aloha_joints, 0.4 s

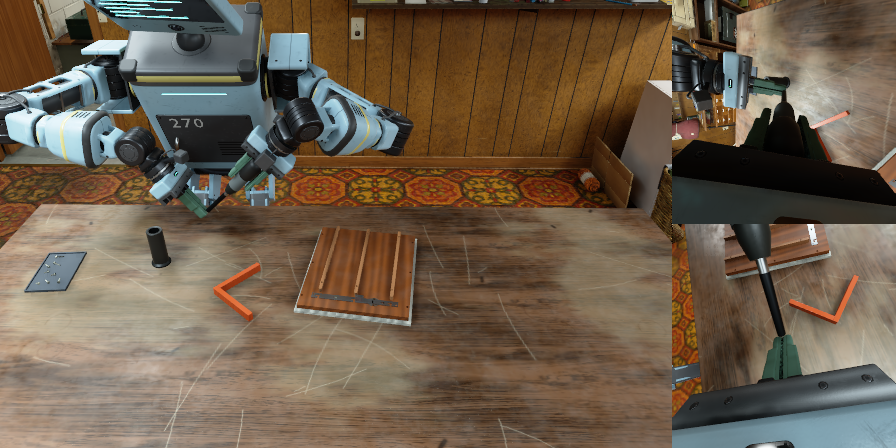R joints 122 27 -99 112 -91 44 2, 445 53 911, 6 61 -79, 100 -10 0, 2. L joints 94 54 -49 112 -66 79 -131, 457 161 1008, -7 -70 -71, 7 70 -71, 36. Torso joints 378. Base. Camera 1488 387 1587, -83 -1 -56, -1 100 0
[1.645, 0.948, -0.863, 1.951, -1.157, 1.386, -2.283, 0.33, 2.135, 0.463, -1.730, 1.963, -1.596, 0.776, 0.033, 0.01, 0.378, 0.000, 0.000, 0.000]

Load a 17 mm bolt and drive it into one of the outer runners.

[1.642, 0.945, -0.867, 1.955, -1.162, 1.380, -2.281, 0.00, 2.134, 0.463, -1.723, 1.961, -1.594, 0.768, 0.029, 0.00, 0.378, 0.000, 0.000, 0.000]
